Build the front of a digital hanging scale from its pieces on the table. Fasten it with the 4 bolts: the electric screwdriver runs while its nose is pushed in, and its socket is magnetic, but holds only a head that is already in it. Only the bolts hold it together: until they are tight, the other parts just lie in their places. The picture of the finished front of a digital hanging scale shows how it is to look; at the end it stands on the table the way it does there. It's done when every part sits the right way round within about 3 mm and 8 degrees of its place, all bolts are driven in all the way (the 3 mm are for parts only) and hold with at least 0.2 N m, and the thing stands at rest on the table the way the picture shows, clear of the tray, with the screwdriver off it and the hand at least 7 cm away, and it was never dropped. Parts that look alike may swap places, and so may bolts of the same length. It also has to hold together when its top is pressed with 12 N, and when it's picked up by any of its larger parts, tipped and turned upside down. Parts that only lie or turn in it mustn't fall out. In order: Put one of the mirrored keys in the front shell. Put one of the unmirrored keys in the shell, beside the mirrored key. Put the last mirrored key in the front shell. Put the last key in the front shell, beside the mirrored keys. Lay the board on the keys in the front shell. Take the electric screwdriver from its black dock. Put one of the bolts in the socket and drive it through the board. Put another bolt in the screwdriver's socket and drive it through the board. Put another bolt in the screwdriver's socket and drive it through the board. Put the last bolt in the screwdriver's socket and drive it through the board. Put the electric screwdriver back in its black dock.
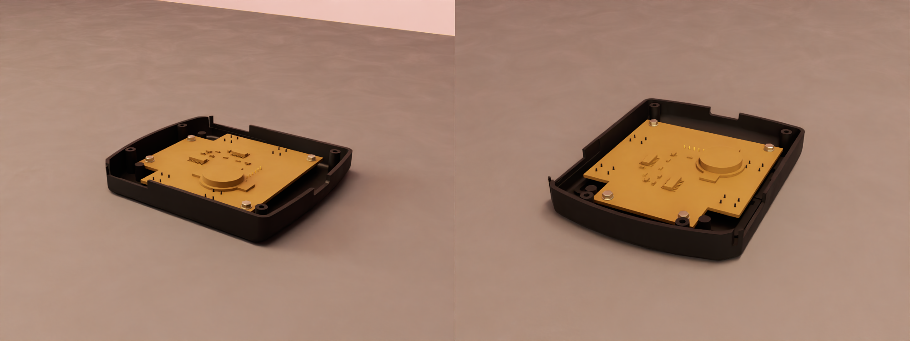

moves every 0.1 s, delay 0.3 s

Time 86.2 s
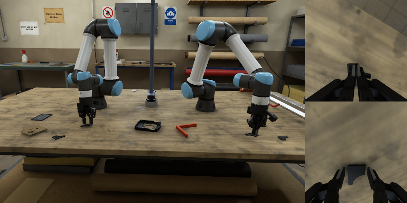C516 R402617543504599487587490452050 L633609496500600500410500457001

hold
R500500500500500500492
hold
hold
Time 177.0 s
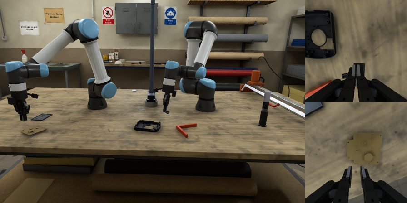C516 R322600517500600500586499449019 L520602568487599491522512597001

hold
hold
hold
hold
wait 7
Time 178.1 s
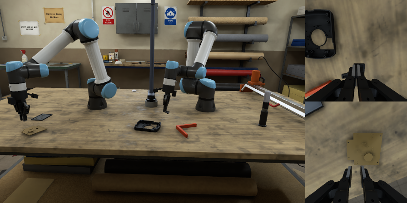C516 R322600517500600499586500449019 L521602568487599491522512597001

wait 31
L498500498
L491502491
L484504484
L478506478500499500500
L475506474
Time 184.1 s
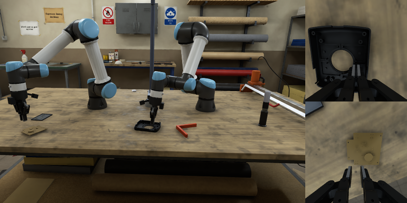C516 R322600517500600499586499449019 L500616546487599491521511597001

L499501499503500495500
L498502500503500495500
L499501500
hold
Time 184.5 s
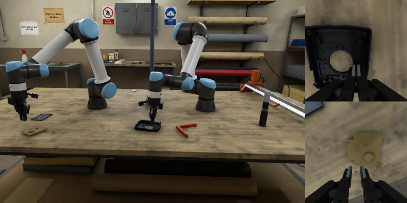C516 R322600517500600499586500449019 L501616546495600496521505598001

hold
hold
hold
hold
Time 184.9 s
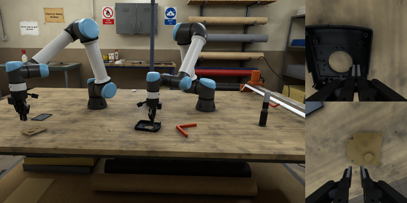C516 R322600517500600499586499449019 L500617546499600499521501598001

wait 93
L500501500500500500514
L500501500500500500504
L500499500
L500495500
L500490500
L499482499
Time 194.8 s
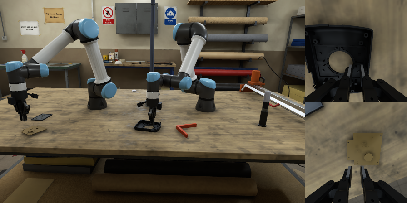C516 R322600517500600499586500449019 L500617546499600499521501598010

L499479499
L500487500
hold
L500500500
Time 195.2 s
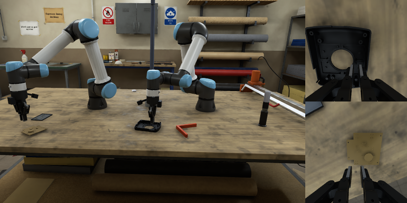C516 R322600517500600499586499449019 L500612546499600499521501598010

hold
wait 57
R502506503
R506516507
R509524510
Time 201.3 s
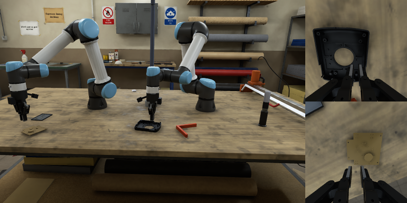C516 R322600517500600499586500449019 L500609546499600499521501598010

R510525511
R508522509
R504518505
R501512502
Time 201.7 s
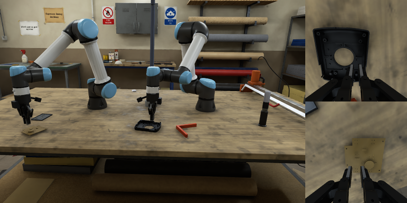C516 R325608520500600500586499449019 L500609546499600499521501598010

R500507501
R500504500
R500503500
R500502500
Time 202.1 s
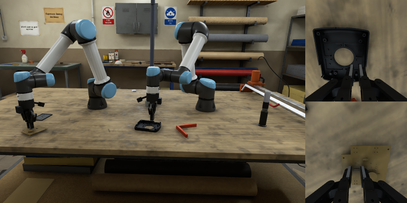C516 R326615522500600499586499449019 L500609546499600499521501598010

R500502500501500500495
hold
R500502501500500501493
hold
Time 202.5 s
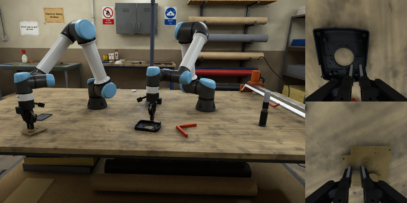C516 R326616522500600500586499449019 L500609546499600499521501598010

hold
hold
R500502501501500500496
R500494501
R500482501
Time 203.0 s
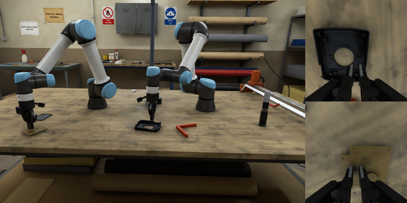C516 R326615522500600499586500449012 L500609546499600499521501598010

R500475500
R500476500
R500485500
hold
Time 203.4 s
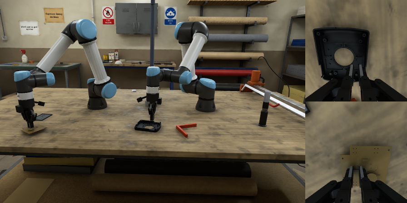C516 R326612522500600500586500449012 L500609546499600499521501598010

hold
hold
hold
R500499500
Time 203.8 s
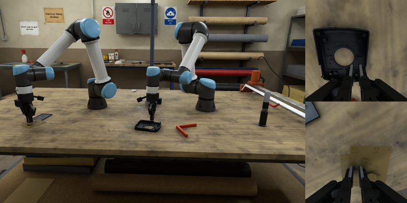C516 R326605522500600500586500449012 L500609546499600499521501598010

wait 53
R501500500 L501500500
R510500500500494500500 L510497500500498500500
R523500501500487500500 L522493500500496500500
R537499502500480500500 L535490500500493500500
R547499502500474500500 L545487500500491500500
R551499503501472500500 L549486501500490500500
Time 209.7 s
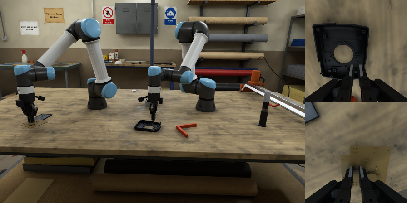C516 R330605522500600500589500455012 L503608546499600499519501598010

R552499503501471499500 L549486500501489499500
R552499504500470499500 L550485500501489499500
R552499504500471499500 L550484501500490499500
R551499504500471499500 L550483501500490499500
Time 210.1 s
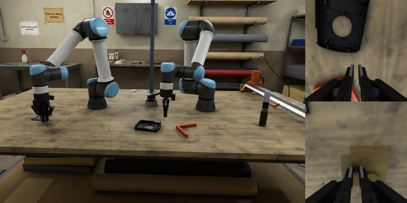C516 R350605524499600500600501493012 L523602547498600498506502600010

R552498504501471499500 L551483502501490498500
R551498504501471499500 L550484501501490498500
R551498503500471499500 L549484500501489499509
R551499503500471499500 L550484500501489499500
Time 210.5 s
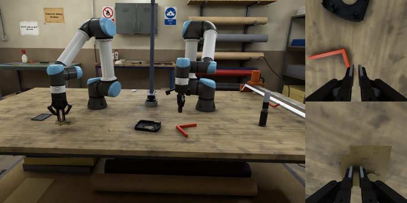C516 R373605527499600500593501537012 L545595547498600498490501599010

R551500503500471499500 L550485499500490499540
R553500502500471499500 L550486499500490499500
R554499502500470499500 L551485499501489498516
R552499503501471499500 L551485497501489498500
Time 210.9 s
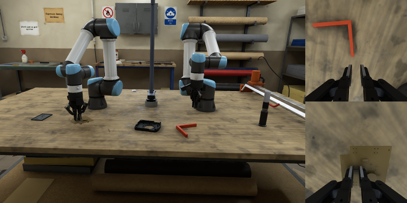C516 R396604529499600500567500574012 L566588548499600499474501597028

R552500504501471499500 L551484496501490499500
R552501504500471499500 L550484497501490499500
R553500503500471498500 L550483497501490499500
R552499502500471498500 L550484500501490499500
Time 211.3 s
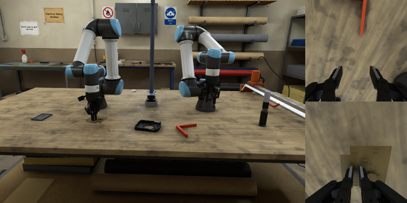C516 R419604531499600500528500596012 L589582548499600499459501591060

R550499502501471499500 L550486503500490499500
R552499502500471499500 L551486505500489499500
R553498502500471499500 L552484505501489499500
R553497502500471499500 L552482504501490499500
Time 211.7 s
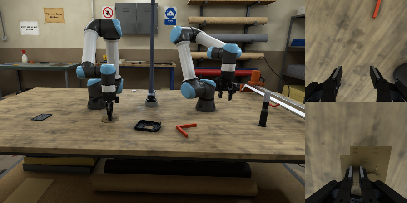C516 R442604533500600500483500599012 L611575548499600499446500584060

R553497503501471499500 L552481503501490500500
R552498504501471499500 L551482502501489500500
R552498504500471499500 L550484501501489499500
R551498503500471499500 L550486501500490499500
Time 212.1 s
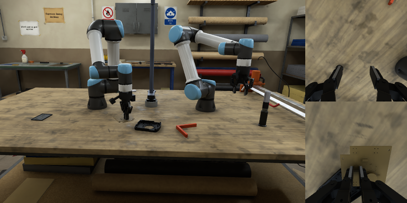C516 R465603535500600501442499581012 L633568551500600499433500574060

R551499503500471499500 L551486501500490499500
R543502502500475499500 L546487501501491500500
R534506501500480499500 L541489500501492500500
R520511500500488499500 L531492500500494499500
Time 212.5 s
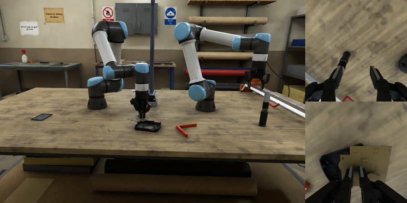C516 R488603537500600501412499548012 L655561552500600500422500563060

R508514500 L521494500500495499500
R501510499 L511496499
hold
hold
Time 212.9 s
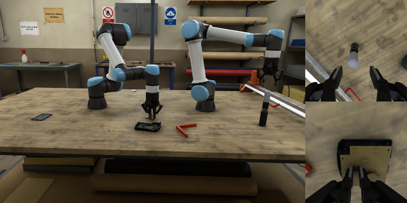C516 R500606538500600501403500524012 L671557552500600500416500554060

L500500500
R500500500
hold
hold
hold
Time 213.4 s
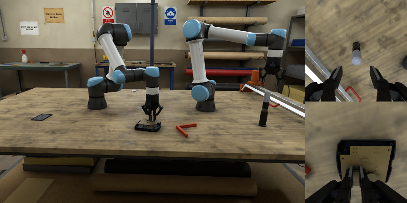C516 R500608538501600501403501525012 L673556552500600500415500553060

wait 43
R500500500
R500503499
R499507499499500501500
R499508499
R500506500
R500505500
R501505500
